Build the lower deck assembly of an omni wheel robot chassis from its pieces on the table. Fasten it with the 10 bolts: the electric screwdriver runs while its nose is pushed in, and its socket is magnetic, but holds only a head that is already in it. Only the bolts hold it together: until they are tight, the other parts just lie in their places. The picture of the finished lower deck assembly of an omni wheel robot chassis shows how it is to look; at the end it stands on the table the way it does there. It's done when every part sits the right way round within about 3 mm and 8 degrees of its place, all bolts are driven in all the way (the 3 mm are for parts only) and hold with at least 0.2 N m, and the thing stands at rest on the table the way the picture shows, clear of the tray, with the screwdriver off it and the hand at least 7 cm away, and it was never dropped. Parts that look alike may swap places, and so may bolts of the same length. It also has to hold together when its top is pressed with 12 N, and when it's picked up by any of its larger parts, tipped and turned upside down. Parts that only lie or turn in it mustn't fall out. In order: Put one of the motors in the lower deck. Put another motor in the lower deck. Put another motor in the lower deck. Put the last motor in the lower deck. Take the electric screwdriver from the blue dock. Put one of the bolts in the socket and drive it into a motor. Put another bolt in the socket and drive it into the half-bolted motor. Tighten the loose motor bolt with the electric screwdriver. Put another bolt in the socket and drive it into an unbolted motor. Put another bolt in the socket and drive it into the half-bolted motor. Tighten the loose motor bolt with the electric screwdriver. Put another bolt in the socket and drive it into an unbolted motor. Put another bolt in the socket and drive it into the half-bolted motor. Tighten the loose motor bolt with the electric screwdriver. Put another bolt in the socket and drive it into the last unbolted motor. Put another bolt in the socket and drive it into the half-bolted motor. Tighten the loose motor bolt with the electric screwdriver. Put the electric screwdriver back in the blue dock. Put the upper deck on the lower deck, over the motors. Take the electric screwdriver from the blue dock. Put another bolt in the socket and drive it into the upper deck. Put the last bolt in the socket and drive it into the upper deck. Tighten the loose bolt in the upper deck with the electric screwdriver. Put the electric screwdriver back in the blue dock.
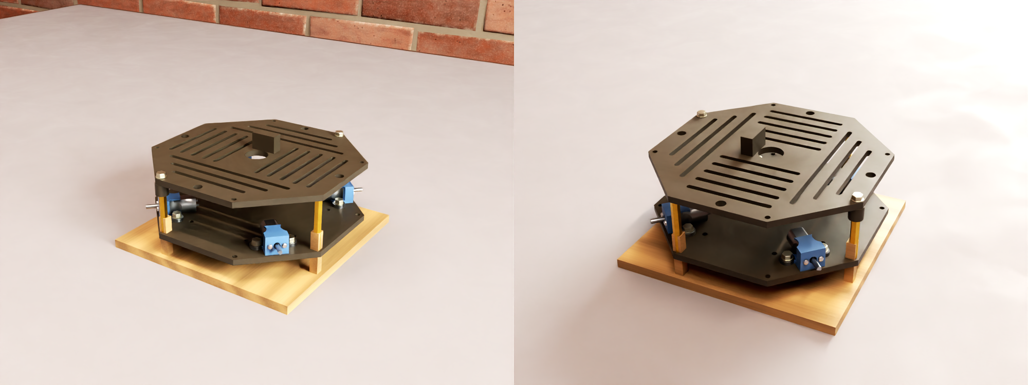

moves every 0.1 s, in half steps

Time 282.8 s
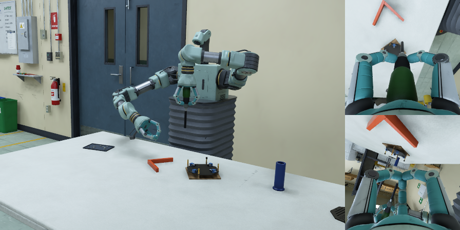C510 R488602659573544447561493579000t500492632i506504632m493504632e428568758 L519557644499600501501499600024t500519632i517490631m483490632e590505642

R617478436424476504500
R615480436424480504500
R606480440428484505500
R597482448436488505500
R574486461448492505500
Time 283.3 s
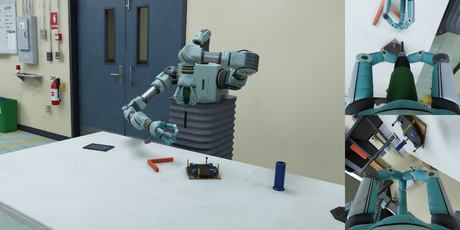C510 R510597646580519443549535580000t500492632i506504632m493504632e445585748 L519557644499600501501499600024t500519632i517490631m483490632e590505642

R556488474463494503500
R533492486
hold
hold
R502496502498502500500
